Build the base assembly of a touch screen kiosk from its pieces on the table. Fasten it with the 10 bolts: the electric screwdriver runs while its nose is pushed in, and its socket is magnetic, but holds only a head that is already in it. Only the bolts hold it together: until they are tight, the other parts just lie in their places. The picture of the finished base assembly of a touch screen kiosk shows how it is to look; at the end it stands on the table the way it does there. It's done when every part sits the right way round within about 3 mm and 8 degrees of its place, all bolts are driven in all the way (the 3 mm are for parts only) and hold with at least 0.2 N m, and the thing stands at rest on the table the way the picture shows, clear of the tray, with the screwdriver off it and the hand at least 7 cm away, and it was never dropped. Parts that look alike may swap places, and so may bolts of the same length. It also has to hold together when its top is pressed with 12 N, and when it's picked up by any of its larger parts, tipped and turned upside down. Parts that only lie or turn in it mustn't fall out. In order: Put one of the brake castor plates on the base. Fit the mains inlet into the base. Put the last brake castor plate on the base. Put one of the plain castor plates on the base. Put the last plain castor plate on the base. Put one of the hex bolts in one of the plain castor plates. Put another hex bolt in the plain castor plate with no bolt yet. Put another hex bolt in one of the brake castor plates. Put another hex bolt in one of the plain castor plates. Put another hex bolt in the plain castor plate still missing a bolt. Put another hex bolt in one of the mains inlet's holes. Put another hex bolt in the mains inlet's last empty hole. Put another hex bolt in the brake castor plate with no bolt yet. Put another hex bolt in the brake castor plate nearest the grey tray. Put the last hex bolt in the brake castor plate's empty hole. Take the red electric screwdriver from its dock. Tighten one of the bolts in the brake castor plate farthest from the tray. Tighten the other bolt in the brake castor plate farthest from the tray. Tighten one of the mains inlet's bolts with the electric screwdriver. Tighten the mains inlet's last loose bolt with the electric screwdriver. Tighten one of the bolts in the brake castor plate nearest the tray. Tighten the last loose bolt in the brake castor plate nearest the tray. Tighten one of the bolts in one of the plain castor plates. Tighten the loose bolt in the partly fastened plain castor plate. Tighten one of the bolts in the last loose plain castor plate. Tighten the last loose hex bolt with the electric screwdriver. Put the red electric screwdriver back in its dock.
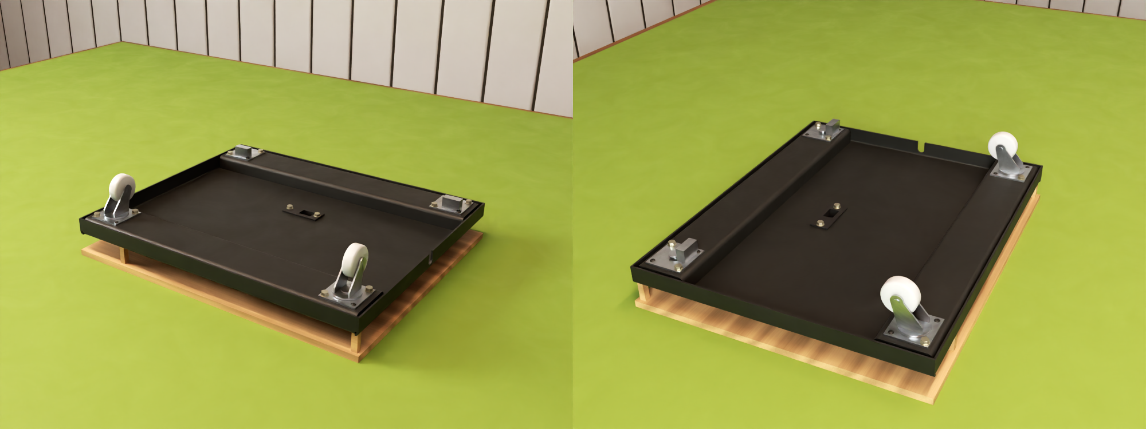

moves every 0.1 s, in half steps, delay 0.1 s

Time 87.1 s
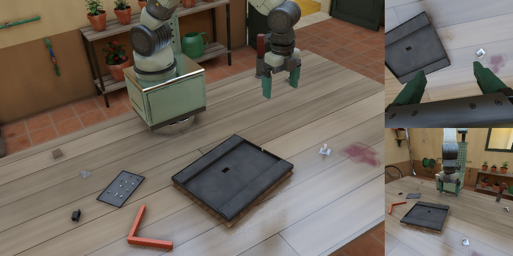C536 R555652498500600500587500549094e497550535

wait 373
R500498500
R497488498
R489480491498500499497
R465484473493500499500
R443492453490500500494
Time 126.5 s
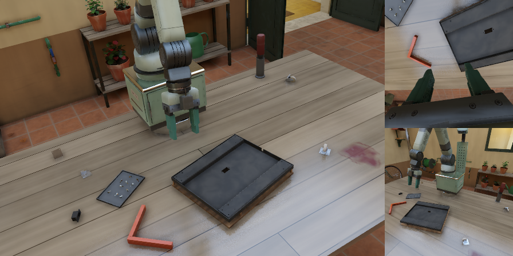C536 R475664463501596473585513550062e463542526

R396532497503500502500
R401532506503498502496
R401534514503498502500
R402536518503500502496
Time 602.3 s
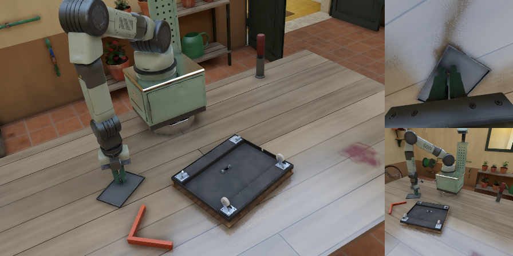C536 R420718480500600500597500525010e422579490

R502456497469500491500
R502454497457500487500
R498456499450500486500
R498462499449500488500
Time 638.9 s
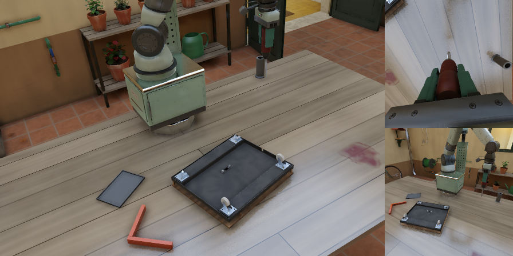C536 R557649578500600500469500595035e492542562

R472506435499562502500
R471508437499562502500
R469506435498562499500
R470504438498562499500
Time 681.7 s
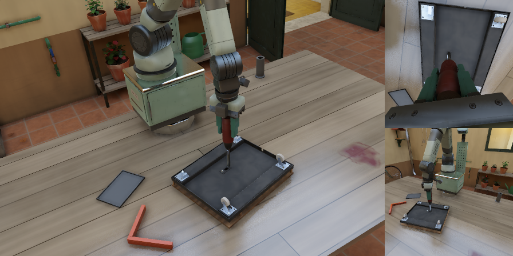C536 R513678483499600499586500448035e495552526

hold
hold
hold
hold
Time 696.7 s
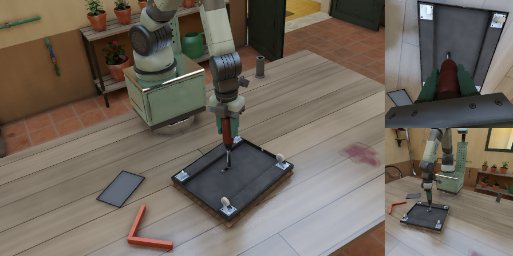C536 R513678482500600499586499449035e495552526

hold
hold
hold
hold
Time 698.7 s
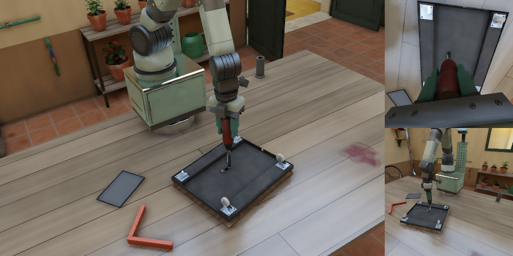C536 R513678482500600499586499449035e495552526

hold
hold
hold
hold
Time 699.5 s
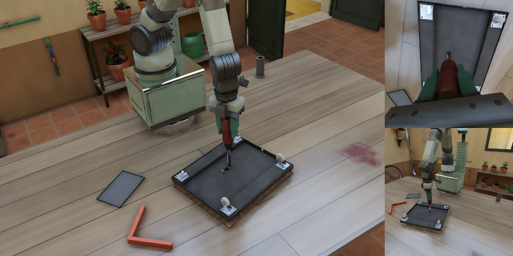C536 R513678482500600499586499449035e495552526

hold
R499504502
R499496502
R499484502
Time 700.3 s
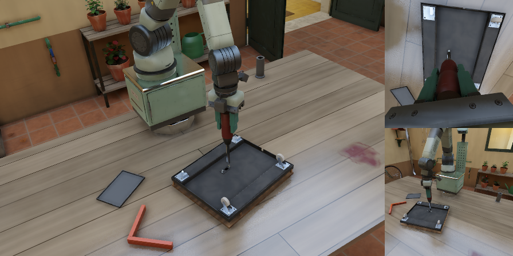C536 R512672482500600500586500449035e492549529

hold
hold
hold
hold
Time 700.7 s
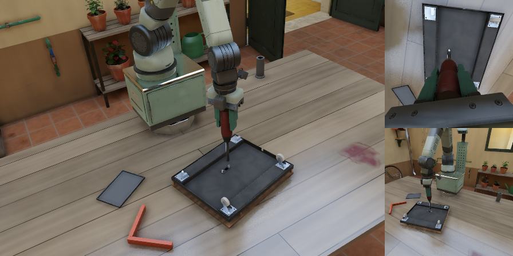C536 R512671483500600500586500449035e492549530

hold
hold
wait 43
R500500500
R501506498
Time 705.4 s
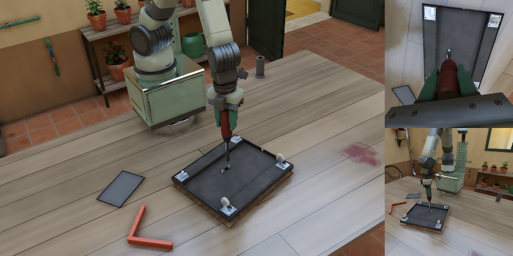C536 R512671483500600500586500449035e492549530

R502514501
R503520502
R503520502
R502512501
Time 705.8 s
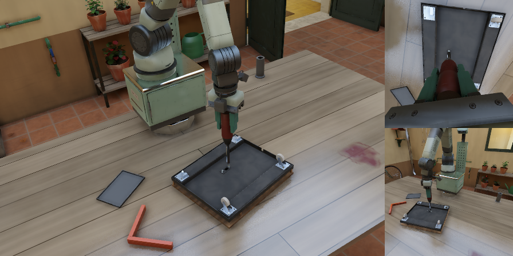C536 R513674483500600500586500449035e494551528

R500506500
hold
R500500500
hold
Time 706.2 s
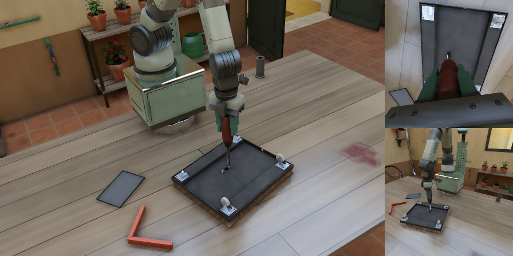C536 R513676483500600500586500449035e494551527

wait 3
R500500500
R500504500
R499508502
R500510500
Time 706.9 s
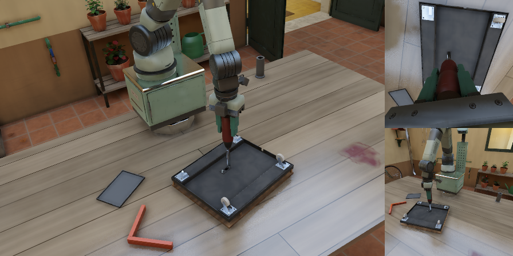C536 R513677483500600500586500449035e494552526

R500510500
hold
hold
R500506500
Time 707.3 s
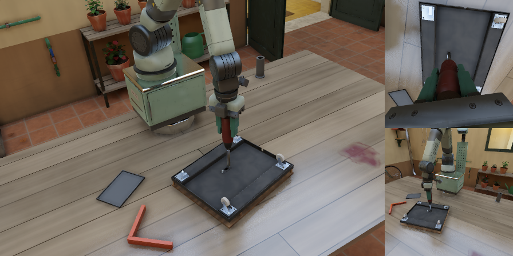C536 R513677483500600500586500449035e495552526

hold
R500508500
hold
hold
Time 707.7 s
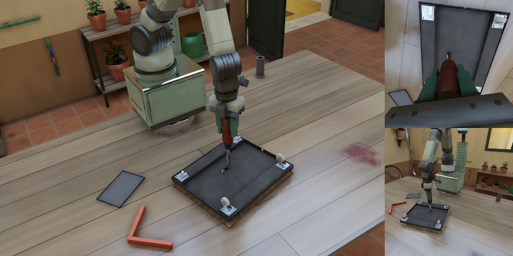C536 R513678483500600500586500449035e495552526

hold
hold
hold
R498508499
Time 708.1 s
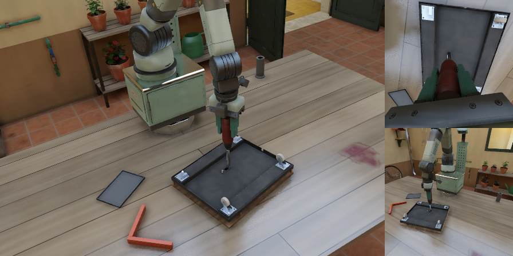C536 R513678483500600500586500449035e495552526

hold
hold
hold
hold
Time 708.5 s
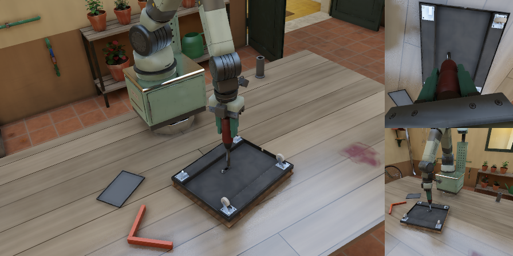C536 R513678483500600501586500449035e494552526

hold
hold
hold
R500506500
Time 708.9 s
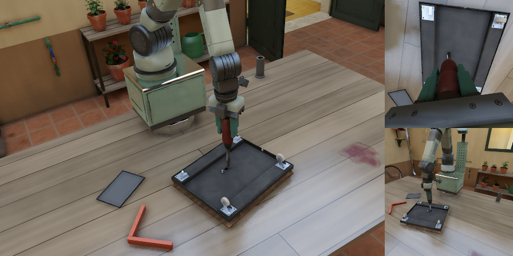C536 R513678483500600501586500449035e494552526

R500508500
hold
hold
hold
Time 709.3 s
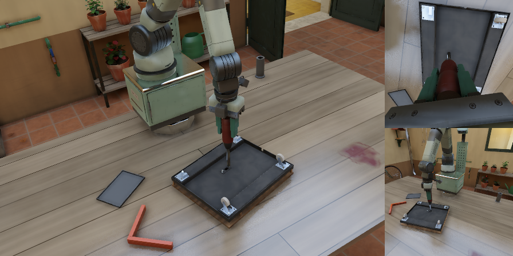C536 R513678483500600501586500449035e495552526

hold
hold
hold
hold
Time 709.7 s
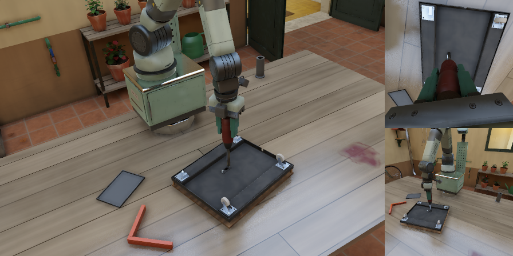C536 R513678483500600501586500449035e495552526

R500506500
hold
R500508500
hold
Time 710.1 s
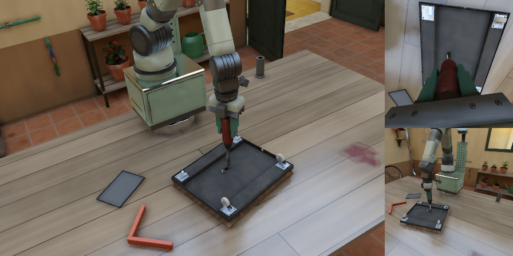C536 R513678483500600500586500449035e495552526

hold
hold
hold
hold
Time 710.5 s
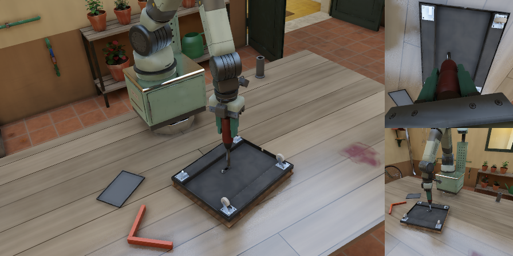C536 R513678483500600500586501449035e495552526

hold
hold
hold
hold
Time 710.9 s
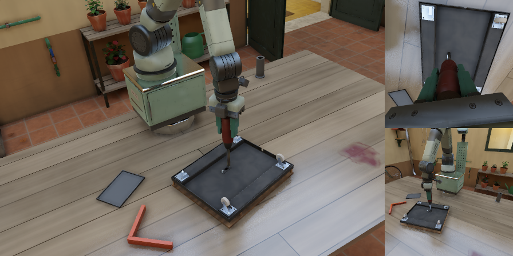C536 R513678483500600501586501449035e495552526

hold
hold
hold
hold
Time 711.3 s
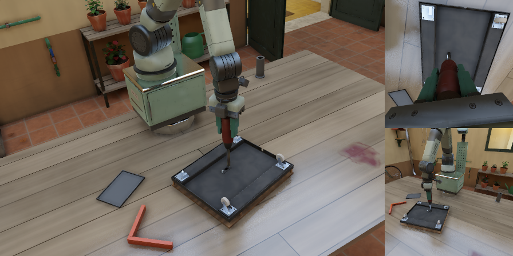C536 R513678483500600500586501449035e495552526

hold
hold
hold
hold
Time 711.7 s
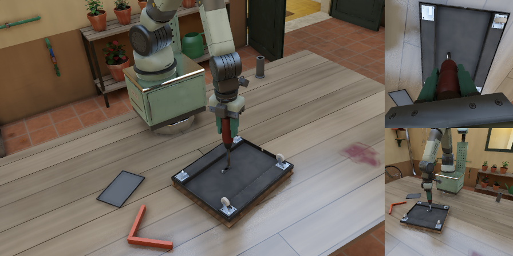C536 R513678483500600500586501449035e495552526

hold
hold
hold
hold
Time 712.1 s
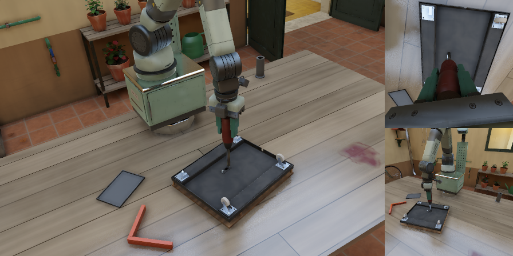C536 R513678483500600500586501449035e495552526

hold
hold
hold
hold
hold
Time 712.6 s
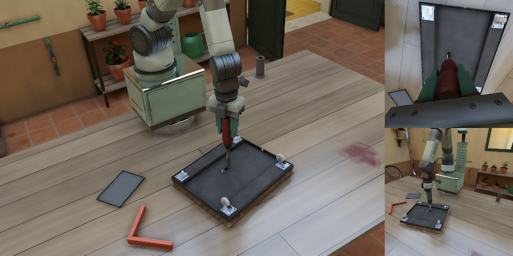C536 R513678483500600500586501449035e495552526

hold
R500506500
R498500499
R498490499
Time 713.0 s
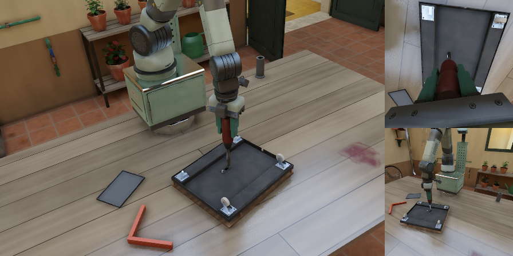C536 R513678483500600500586500449035e495552526

R497478498
R497470498
R497468498
R497476498
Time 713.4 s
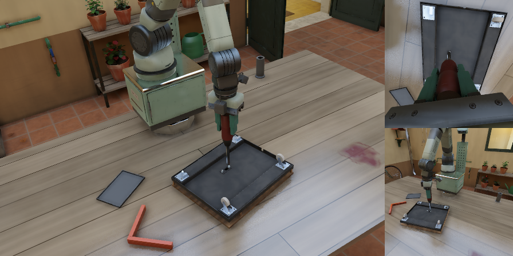C536 R512673483500600500586500449035e492549529

hold
hold
hold
hold
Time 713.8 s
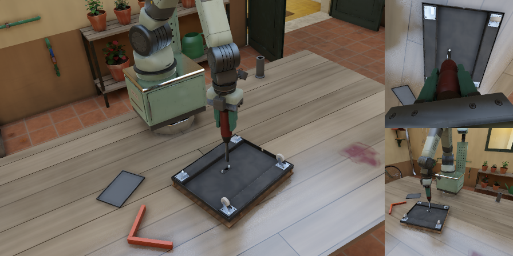C536 R512671482500600500586500449035e492549529

hold
hold
hold
hold
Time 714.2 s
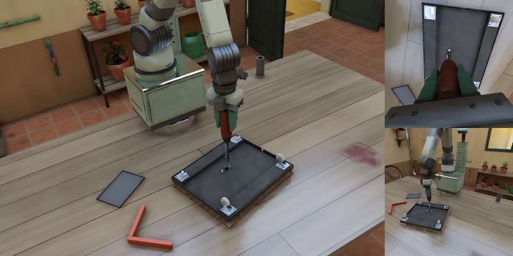C536 R512671482500600500586500449035e492549529

hold
hold
hold
hold
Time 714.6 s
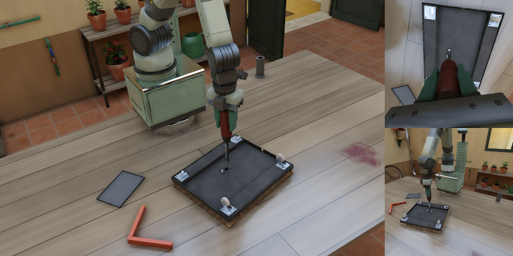C536 R512671482500600500586500449035e492549529

hold
hold
hold
hold
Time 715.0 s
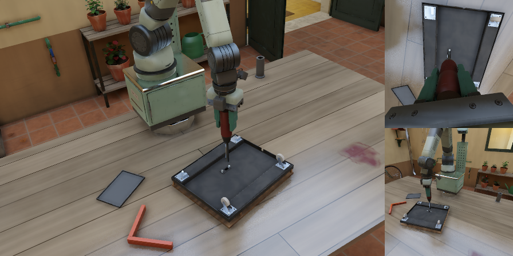C536 R512671482500600500586500449035e492549529

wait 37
R502500501
R504508501
R504514501
R504518501
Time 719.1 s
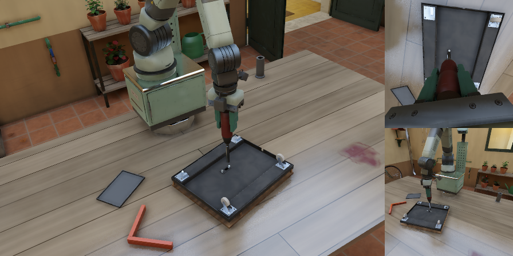C536 R513673482500600500586500449035e493550528

R503516502
R502512501
hold
R500500500
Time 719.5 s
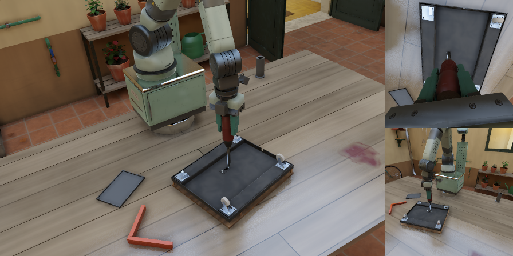C536 R513676483500600500586500449035e494551527

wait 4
R500500500
R500504500
R500506500
R500508500
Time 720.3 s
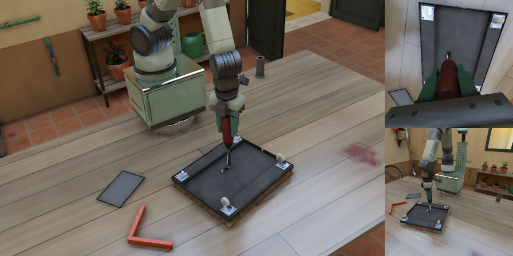C536 R513677483500600500586500448035e494552526

R500508500
R500506500
R500506500
hold
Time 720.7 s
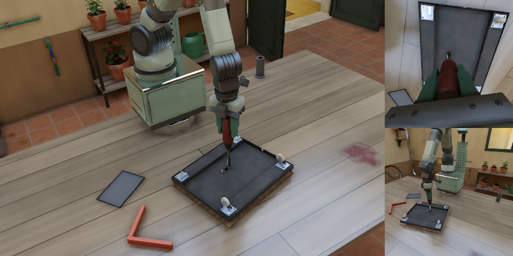C536 R513678483500600500586500449035e495552526

R500506500
hold
R500506500
R500508500
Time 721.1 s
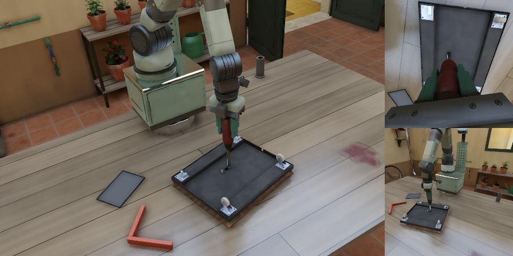C536 R513678483500600500586500449035e495552526

hold
hold
R500506500
hold
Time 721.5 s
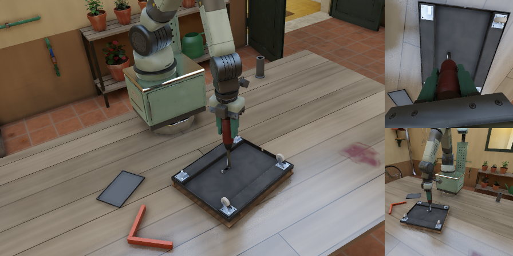C536 R513678483500600500586500449035e495553525

R500508500
hold
hold
hold
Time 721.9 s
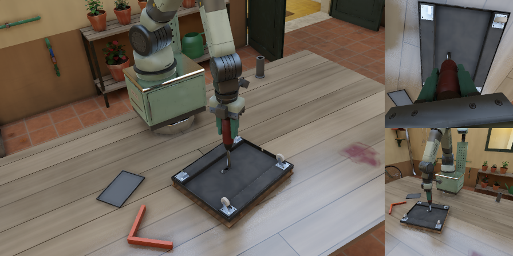C536 R513678483500600500586500449035e495553525

R500508500
hold
hold
hold
